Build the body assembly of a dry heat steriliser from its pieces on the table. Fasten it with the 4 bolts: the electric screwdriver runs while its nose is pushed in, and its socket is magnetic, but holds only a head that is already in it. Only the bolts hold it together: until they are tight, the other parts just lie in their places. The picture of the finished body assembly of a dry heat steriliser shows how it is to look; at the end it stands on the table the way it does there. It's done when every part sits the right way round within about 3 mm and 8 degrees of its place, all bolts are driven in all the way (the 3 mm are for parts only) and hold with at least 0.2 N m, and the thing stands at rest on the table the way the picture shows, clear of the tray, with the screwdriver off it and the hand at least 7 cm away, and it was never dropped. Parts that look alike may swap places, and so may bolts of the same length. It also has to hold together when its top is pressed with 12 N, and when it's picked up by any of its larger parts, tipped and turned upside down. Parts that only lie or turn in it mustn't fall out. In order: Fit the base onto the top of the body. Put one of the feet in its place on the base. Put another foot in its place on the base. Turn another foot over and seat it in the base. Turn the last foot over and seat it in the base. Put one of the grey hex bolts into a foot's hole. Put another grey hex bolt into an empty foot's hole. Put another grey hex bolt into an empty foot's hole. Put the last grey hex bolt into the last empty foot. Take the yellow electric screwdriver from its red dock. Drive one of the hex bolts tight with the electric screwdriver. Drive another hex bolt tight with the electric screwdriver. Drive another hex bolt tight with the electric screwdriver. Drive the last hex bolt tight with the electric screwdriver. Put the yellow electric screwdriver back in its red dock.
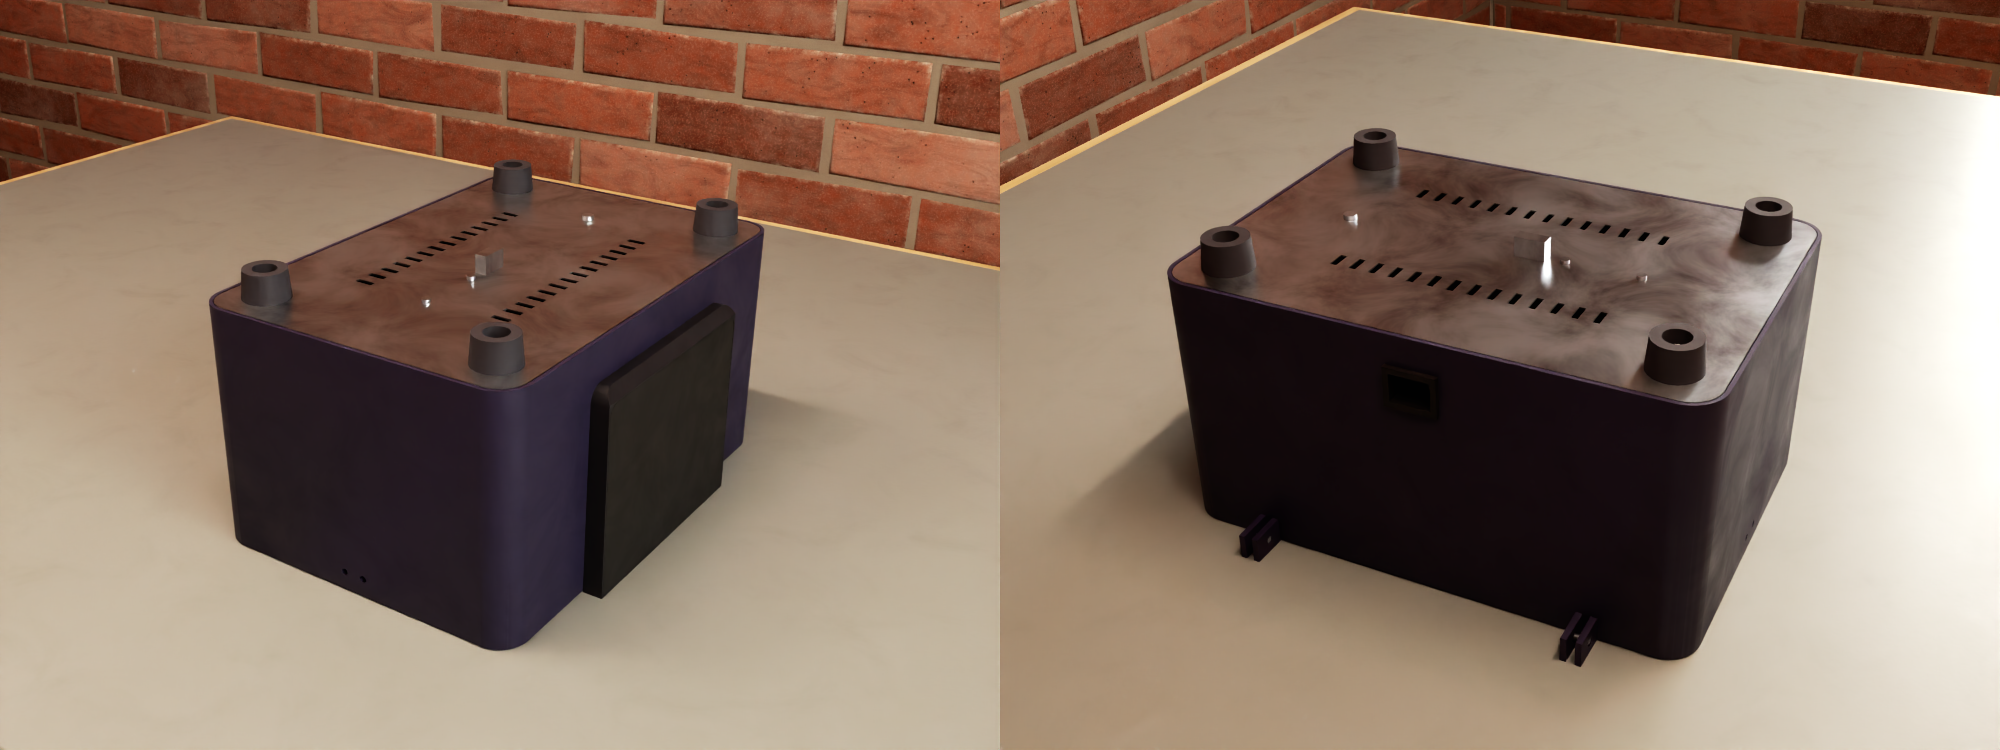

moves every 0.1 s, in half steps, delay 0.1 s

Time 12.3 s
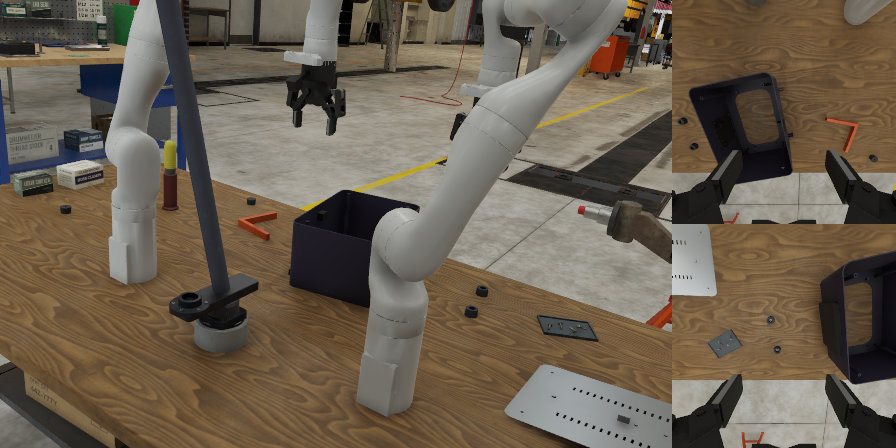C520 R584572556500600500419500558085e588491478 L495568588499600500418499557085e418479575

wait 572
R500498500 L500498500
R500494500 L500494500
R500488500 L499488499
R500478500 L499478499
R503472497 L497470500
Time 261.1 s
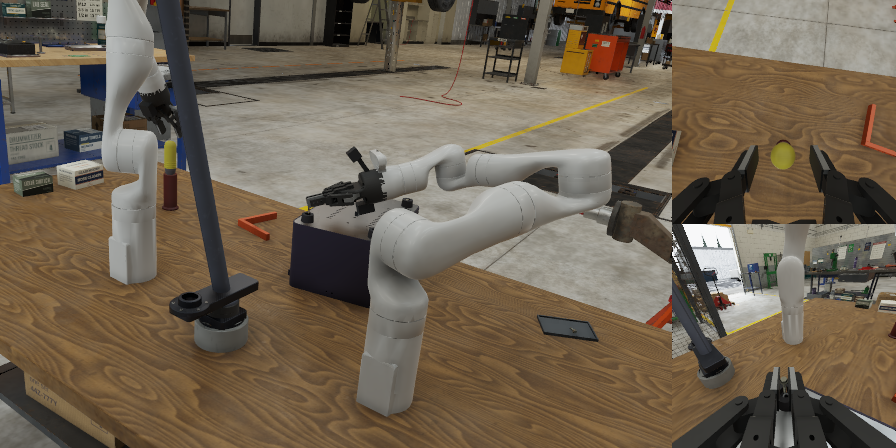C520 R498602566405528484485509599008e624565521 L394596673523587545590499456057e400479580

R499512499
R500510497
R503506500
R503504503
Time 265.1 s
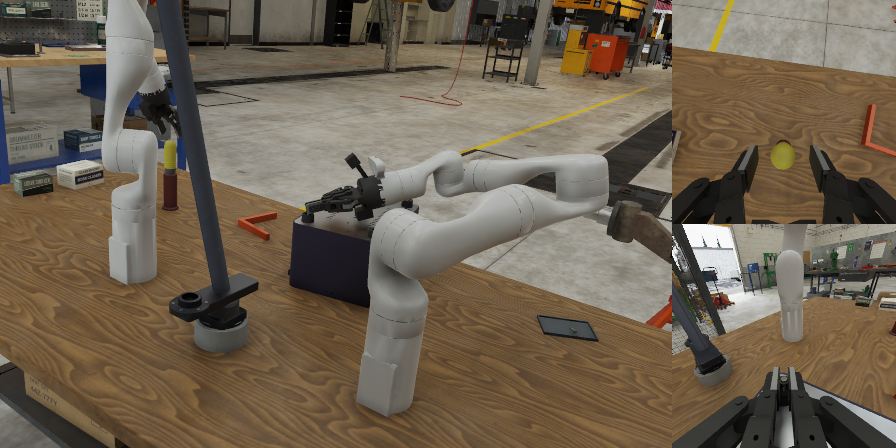C520 R498605567405528484485508599008e624567522 L394596673523587545590499456057e400479580

R500504500
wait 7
R500502500
R501498499
R501494499
hold
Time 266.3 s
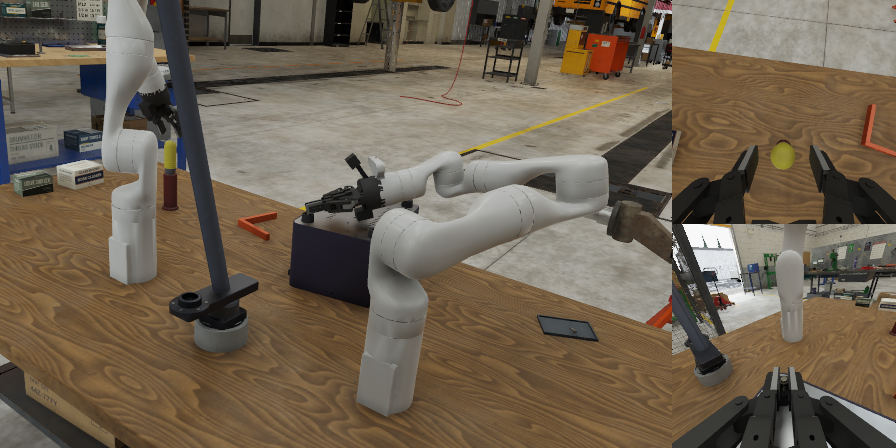C520 R498605567405528484485509599008e624567522 L394596673523587545590499456057e400479580

hold
R503502500
R503504500
R500504503
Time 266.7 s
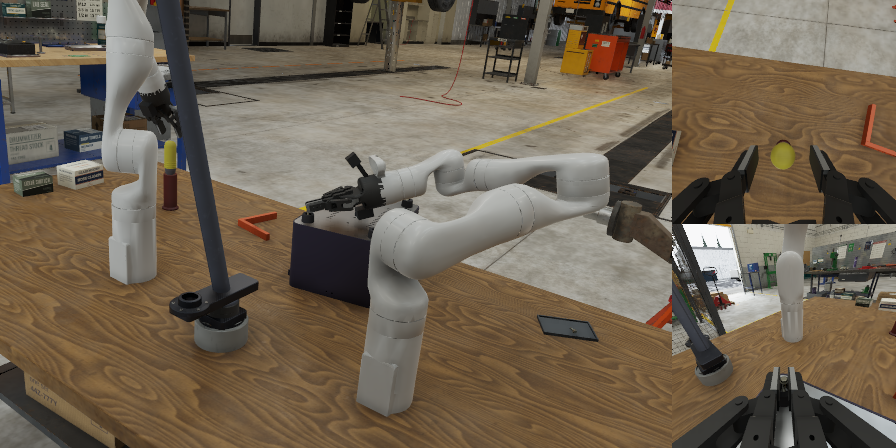C520 R498605567405528484485508599008e625567522 L394596673523587545590499456057e400479580

R497504503
R497504500
hold
R500500497
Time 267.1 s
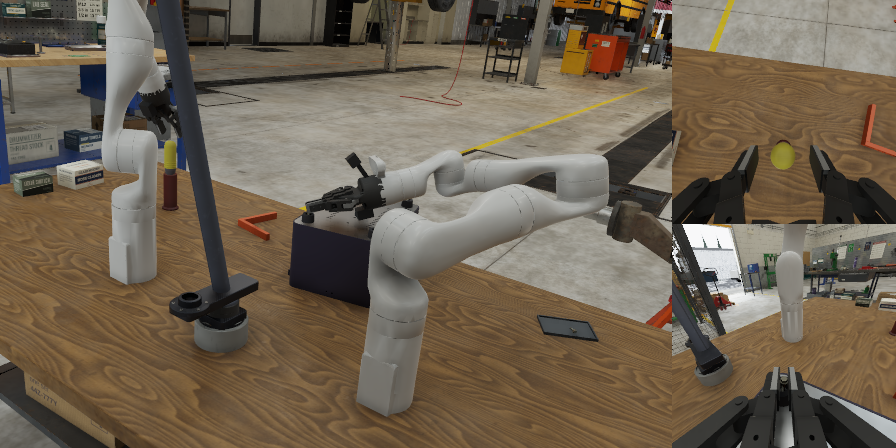C520 R498605567405528484485509599008e624567522 L394596673523587545590499456057e400479580

R503500500
hold
R500500503
R499502501
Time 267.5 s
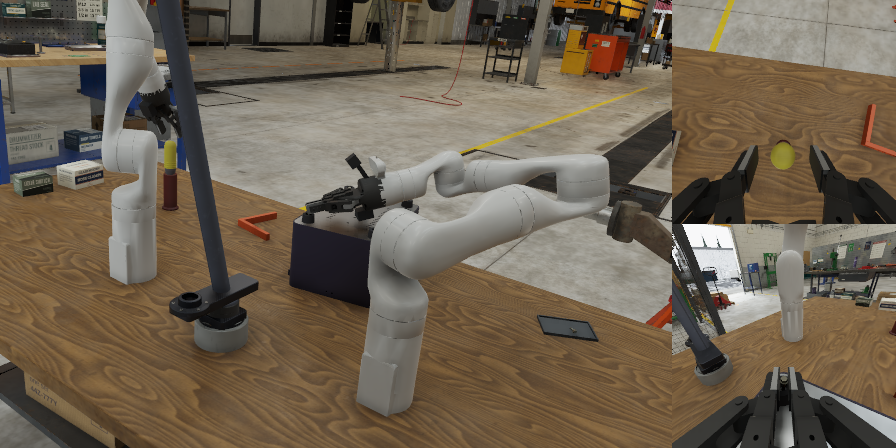C520 R498605567405528484486509599008e624567522 L394596673523587545590499456057e400479580

R499504499
hold
hold
hold
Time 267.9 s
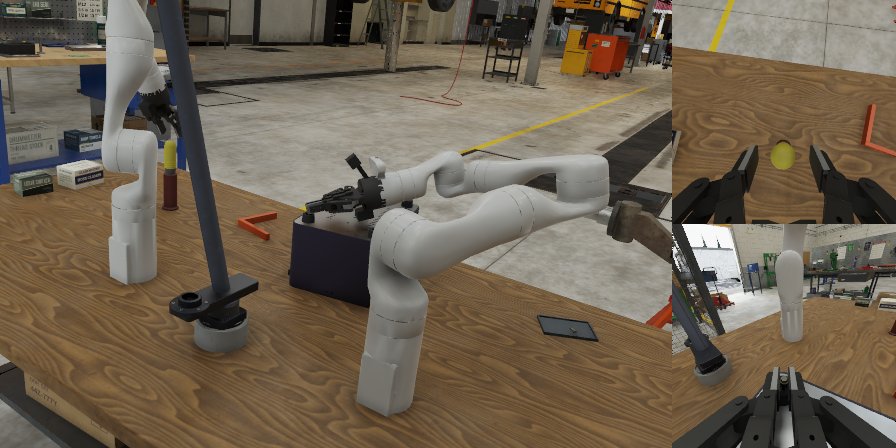C520 R498605567405528484486508599008e625567522 L394596673523587545590499456057e400479580

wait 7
R500502497
R500498497
R499492499
R499486499
R500484500
R500484500
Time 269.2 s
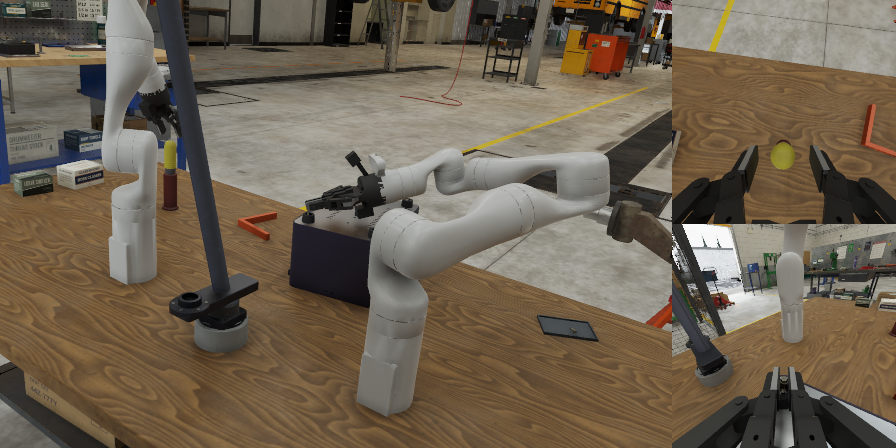C520 R498603567405528484485509599008e624565521 L394596673523587545590499456057e400479580

R499486501
R499490501
R500494500
hold
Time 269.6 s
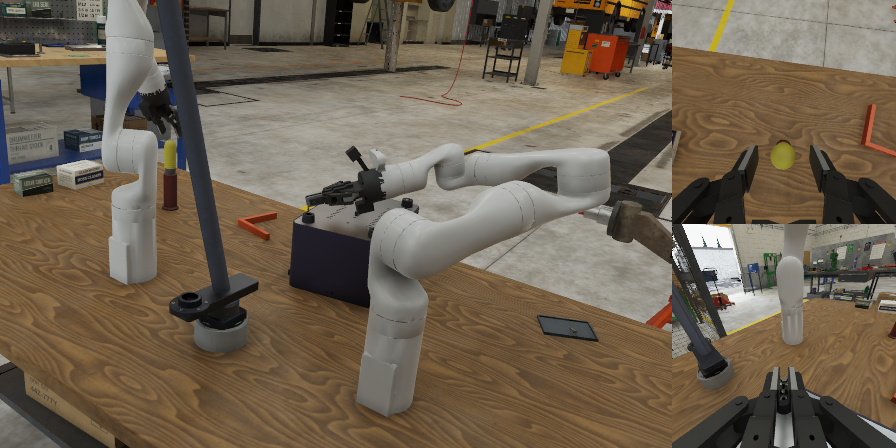C520 R498601567405528484485509599008e624564521 L394596673523587545590499456057e400479580

hold
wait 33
R500504500
R501510499
R501516499
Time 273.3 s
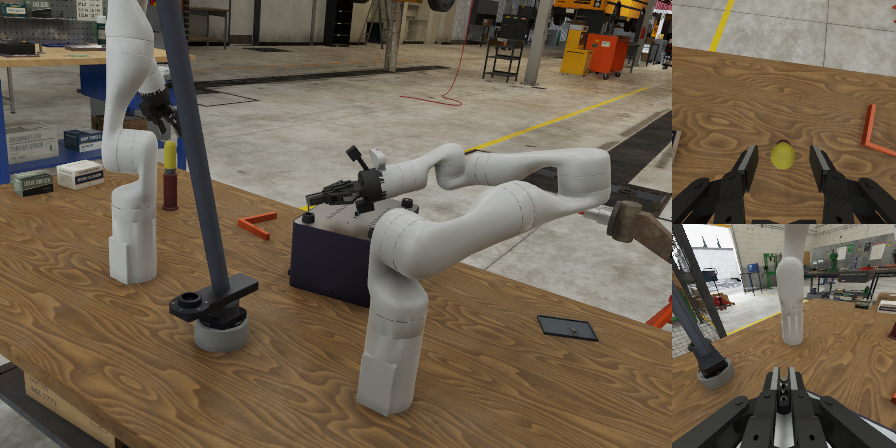C520 R498601567405528484485508599008e624565521 L394596673523587545590499456057e400479580

R501516501
R501514501
R500510500
R500506500
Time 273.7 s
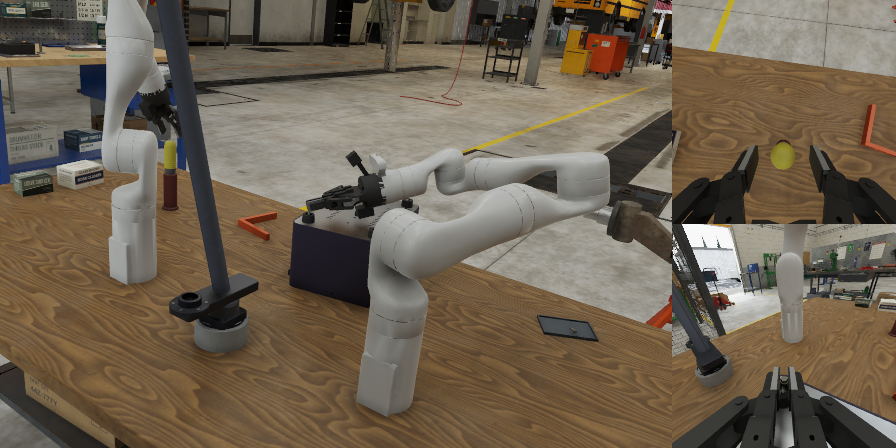C520 R498604567405528484485509599008e624567522 L394596673523587545590499456057e400479580

R501504501
R500502500
R497500500
R497498497
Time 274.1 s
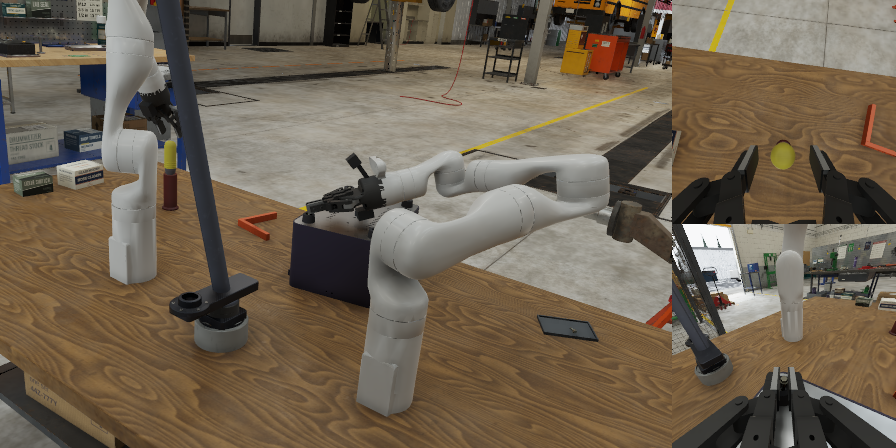C520 R498605567405528484485509599008e624567522 L394596673523587545590499456057e400479580

R501498496
R504500498
R504500504
R499500504
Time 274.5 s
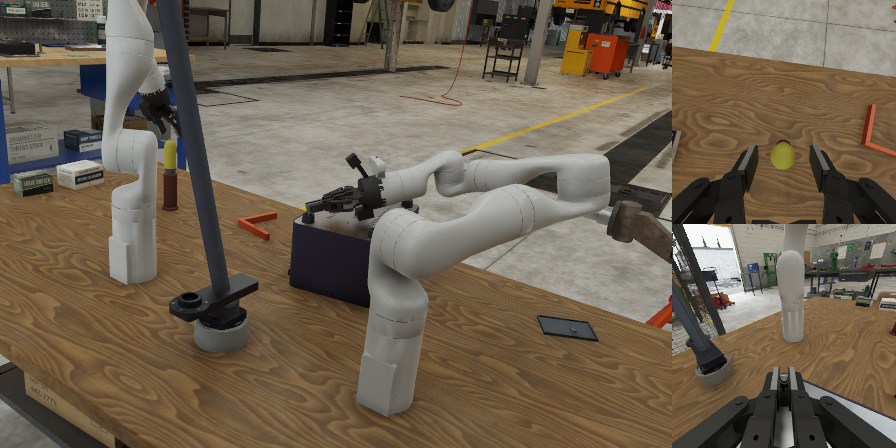C520 R498605567405528484486508599008e625567521 L394596673523587545590499456057e400479580

R496500502
R494502500
R496506502
hold
